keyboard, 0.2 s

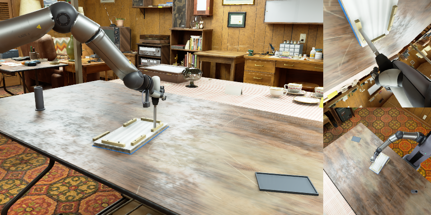R 29 280 1170, 92 20 34, -40 39 83, 0, tips 31 55 86, 16 30 59, 4 28 61, -8 28 59. Base. Camera 438, 0 27 96, 100 -1 0

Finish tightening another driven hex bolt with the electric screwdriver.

-
